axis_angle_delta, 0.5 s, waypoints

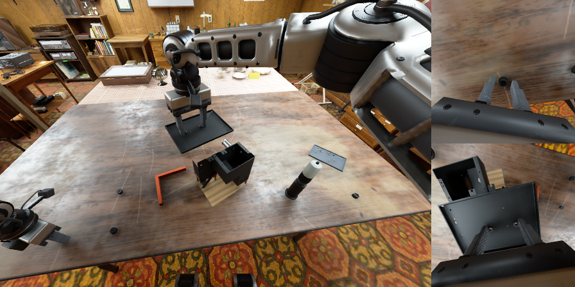R 472 71 271, 0 1 -100, -55 84 0, 64. L 226 499 22, 0 0 -100, -26 -97 1, 34. Base. Head 0 46. Camera 121 0 559, 70 0 -72, 0 -100 0

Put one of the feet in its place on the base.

right position: -0.1 0.0 0.2; rotation: -0.94 -0.33 0.01 0.2; gripper: 5.4
left position: -0.1 0.0 0.0; rotation: -0.37 -0.93 -0.02 0.1; gripper: 1.3
base: 0.0 0.0 0.0
